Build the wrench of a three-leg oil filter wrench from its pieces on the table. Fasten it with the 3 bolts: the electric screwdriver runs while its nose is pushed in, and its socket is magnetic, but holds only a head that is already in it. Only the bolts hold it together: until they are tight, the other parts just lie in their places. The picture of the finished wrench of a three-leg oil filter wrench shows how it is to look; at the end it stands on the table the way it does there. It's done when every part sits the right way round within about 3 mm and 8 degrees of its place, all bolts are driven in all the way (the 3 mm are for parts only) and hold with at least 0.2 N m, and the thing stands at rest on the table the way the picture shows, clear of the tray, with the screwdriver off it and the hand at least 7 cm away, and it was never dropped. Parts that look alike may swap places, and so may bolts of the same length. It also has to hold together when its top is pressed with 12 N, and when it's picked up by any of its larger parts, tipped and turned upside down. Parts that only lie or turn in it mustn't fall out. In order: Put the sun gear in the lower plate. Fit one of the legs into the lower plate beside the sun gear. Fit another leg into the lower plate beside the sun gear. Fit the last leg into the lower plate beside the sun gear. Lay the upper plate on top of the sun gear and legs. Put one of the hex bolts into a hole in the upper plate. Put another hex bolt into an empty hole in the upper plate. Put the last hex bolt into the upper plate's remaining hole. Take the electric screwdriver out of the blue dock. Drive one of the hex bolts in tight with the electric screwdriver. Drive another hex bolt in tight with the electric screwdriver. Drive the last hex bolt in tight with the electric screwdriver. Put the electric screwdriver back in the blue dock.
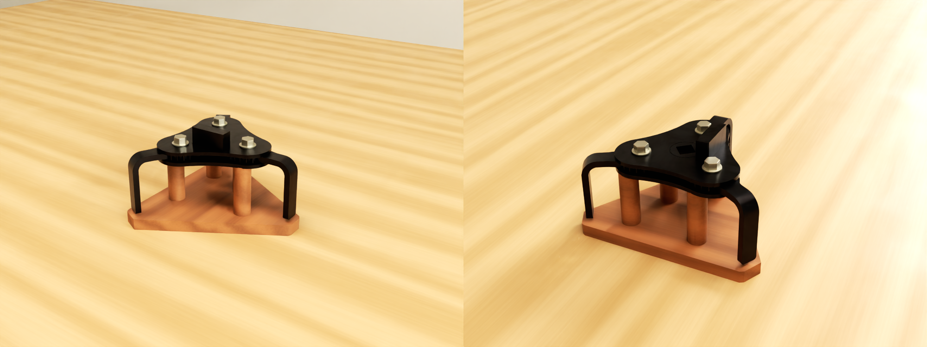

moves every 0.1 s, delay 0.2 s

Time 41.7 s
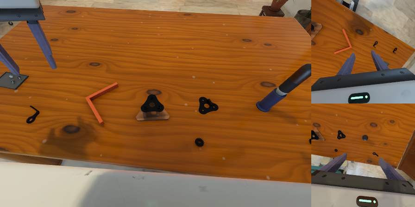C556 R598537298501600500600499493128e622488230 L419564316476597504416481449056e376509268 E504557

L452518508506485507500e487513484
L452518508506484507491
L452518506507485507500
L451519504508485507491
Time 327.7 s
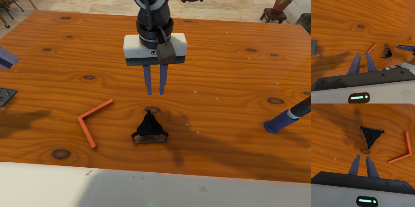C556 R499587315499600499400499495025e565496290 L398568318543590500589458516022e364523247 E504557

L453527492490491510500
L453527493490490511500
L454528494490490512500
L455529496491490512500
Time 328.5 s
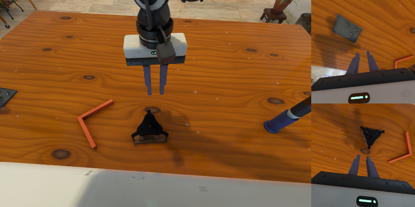C556 R499587315499600499400499494025e565496290 L359594313517597480587495549029e366524255 E504557

L489516506500498503500
L496507504
hold
hold
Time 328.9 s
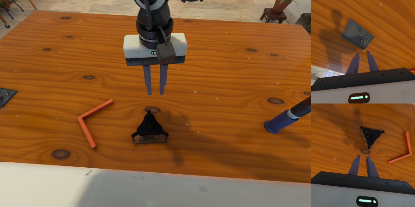C557 R499587315499600499400499494025e565496290 L353601315513597478585500552029e368525260 E504557

hold
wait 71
L500500500500500500486
hold
hold
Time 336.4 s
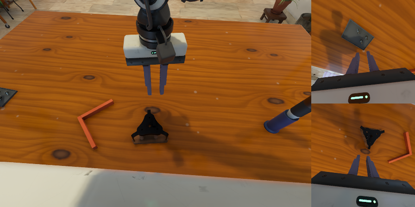C557 R499587315499600499400499495025e565496290 L353601315513597479585500552029e368525260 E504557

hold
L498503502
L496508507
L494512511
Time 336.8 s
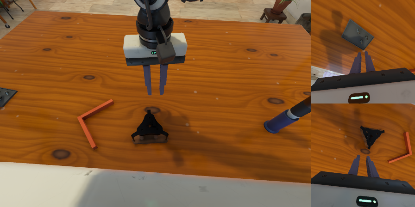C556 R499587315499600499400499495025e565496290 L353601315513597479585500552015e368526261 E504557

L493515513500501500500
L494516511
L497514506
L499511501
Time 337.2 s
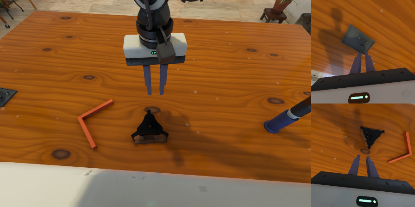C557 R499587315499600499400499495025e565496290 L350607320513597478586500552015e373528269 E504557

L500508499
L499506499
hold
L500500500
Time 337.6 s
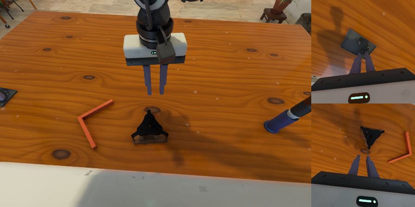C556 R499587315499600499400499494025e565496290 L350611321513597479586500552015e373530270 E504557

L500500500500500500485
hold
hold
hold
hold
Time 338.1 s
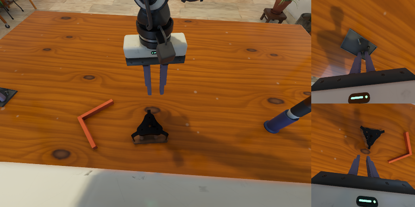C557 R499587315499600499400499494025e565496290 L349612320513597479586500552013e373530270 E504557

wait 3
L500499500
L501495500
L501489500
L500482499
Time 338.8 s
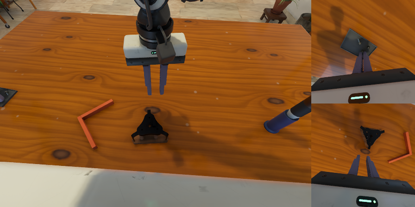C557 R499587315499600499400499495025e565496290 L350611320512597479586500552004e373530270 E504557

L500478499
L501481499
L501486499
L500492500
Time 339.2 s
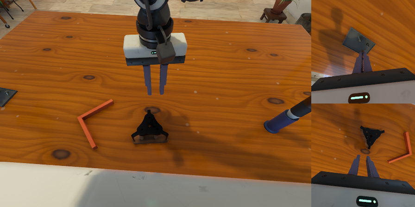C556 R499587315499600499400499495025e565496290 L350603320512597479586500552004e372526268 E504557

hold
L500500500
hold
hold
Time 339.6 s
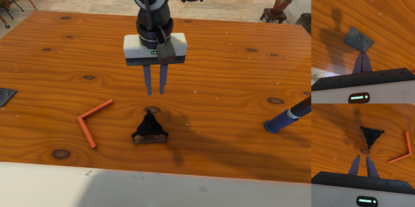C557 R499587315499600499400499494025e565496290 L350601320513597479586500552004e372526268 E504557

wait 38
R500499500 L501499500
R500496502500498501500 L505491500501503499500
R501491504501496502500 L512482500502508497500
R501488505501492503500 L528478501505518493500
R501486506502487504500 L542479501508526489500
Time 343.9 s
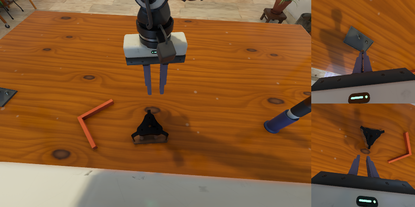C557 R499586316498600499400498492025e567496289 L351598320513597479587499549004e371524266 E504557

R500486506503484505500 L549484501510530488500
R499485506504482506500 L553488502511531487500
R499486505504481506500 L555490503511531488500e496499489
R500487505504480506500 L555491504512531489500
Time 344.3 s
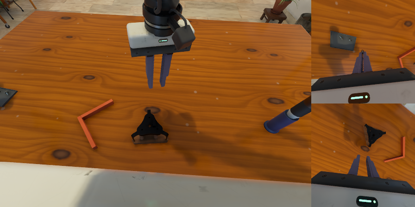C556 R499580318491600502404492472025e573496288 L369590321520597486598481509004e367524257 E504557

R500488505505480506500 L555491503513530490500
R500489504506481506500 L554492502514529490500
R499489504506482506500 L554493502514528491500
R499489505507482505500 L554495502514527492500
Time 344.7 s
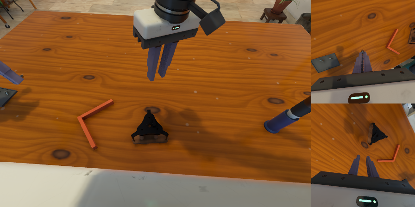C557 R499574321481598505418487444025e581498287 L393586323529595493587471460004e366524254 E504557

R500490505507481505500 L555496502514526492500
R500491504507481505500 L555496502514525493500e503496506
R500491504508482505500e515505496 L556495503515524494500
R499490504509482505500 L555494503515522495500
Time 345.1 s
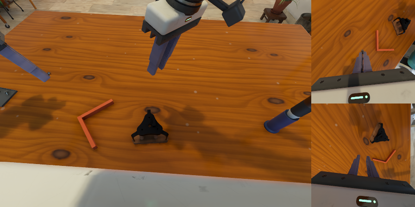C556 R499569323471595508439488422025e588501286 L416584325538593499559475423004e366524256 E504557

R498490504509482505500 L553495502514521495500
R498493503509482504500 L552496502514520496500
R497493504511483504500 L552495503513518496500
R497494504511483504500 L552494504512517497500
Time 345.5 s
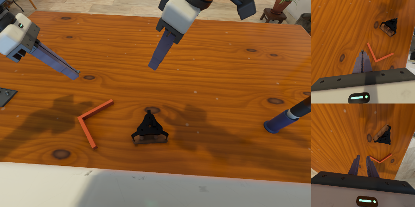C556 R498565324461591512464497407025e594505285 L440582327544590505528492404004e369522262 E504557

R496496505510484504500 L552494503511515497500
R495500505509487503500 L552494503510512497500
R493506504506492502500 L551494501508509498500e521489525
R493511503503496501500 L549494500506507499500
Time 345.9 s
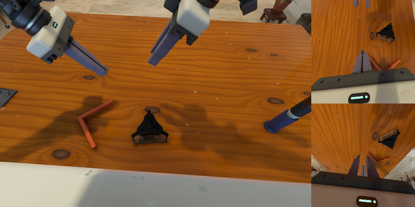C557 R496563326453587515488511401025e598509284 L463579329549586510504509400004e376519273 E504557

R492513503 L538495500504504499500
R492512503 L525497501502502499500
R494510502 L512498501
R496507501
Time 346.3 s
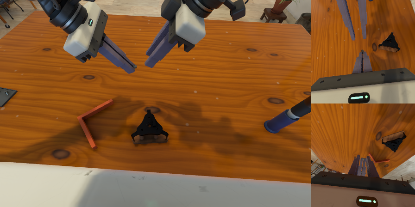C557 R492567328451586516494515401025e596511287 L482577329551585512495517402004e385515282 E504557

R498504501 L500500500
hold
hold
hold
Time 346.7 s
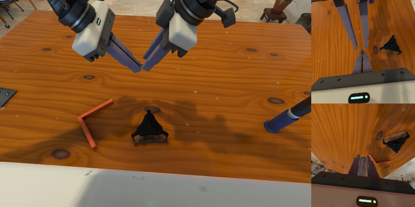C556 R491570328451586516494515401025e595512287 L484577329552585512495517402004e385515282 E504557

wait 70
R500500500500500500495
R498502500
R495504499
R494506499e494497503
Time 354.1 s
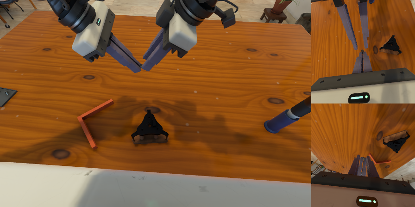C556 R491570328451586516494515401020e595512288 L484577329552585512495517402004e385515282 E504557

R495506500
R497504501
hold
hold
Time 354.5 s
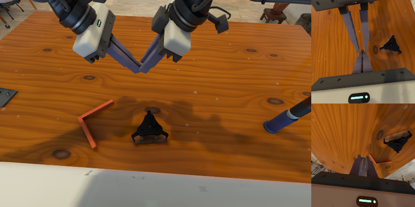C556 R489573328451586516494515401020e593513289 L484577329552585512495517402004e385515282 E504557

R500500500500500500480
hold
hold
hold
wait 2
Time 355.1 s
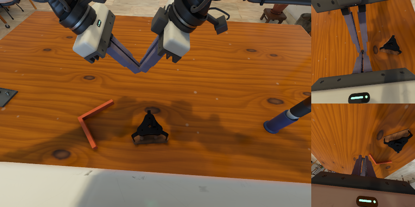C557 R489573328451586516494515401008e593513289 L484577329552585512495517402004e385515282 E504557

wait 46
L500500500500500500514
L500500500500500500512
hold
hold
hold
hold
hold
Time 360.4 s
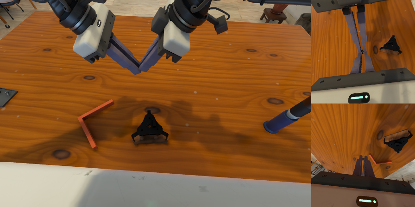C557 R489573329451586516494515401008e593513289 L484577329552585512495517402016e385515282 E504557

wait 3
L497495500
L492487499
R502496499 L488480498
R505491498 L485476496
